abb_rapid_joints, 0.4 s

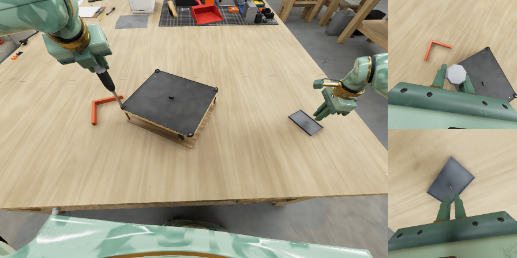R joints 82 51 -78 60 -128 97 -107, 583 -453 808, 0 0 -100, 100 -7 0, 11. L joints 112 60 -91 119 106 -114 124, 529 314 1019, 44 25 -86, 48 -88 0, 28. Torso joints 257. Base. Camera 169 6 1279, 55 5 -84, 9 -100 0
T_ROB_R: MoveAbsJ [81.6,50.7,-78.2,59.7,-128.3,96.8,-107.0], vmax, fine, tool0;
T_ROB_R: g_MoveTo 11.3;
T_ROB_L: MoveAbsJ [112.4,59.8,-91.4,119.2,106.3,-114.0,123.9], vmax, fine, tool0;
T_ROB_L: g_MoveTo 28.5;
Set_torso [257.1];
Set_base [0.0,0.0,0.0];

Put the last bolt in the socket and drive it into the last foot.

T_ROB_R: MoveAbsJ [80.7,49.7,-78.4,58.5,-128.0,95.6,-108.8], vmax, fine, tool0;
T_ROB_R: g_MoveTo 17.3;
T_ROB_L: MoveAbsJ [111.4,60.0,-91.5,119.0,105.4,-112.9,123.4], vmax, fine, tool0;
T_ROB_L: g_MoveTo 0.0;
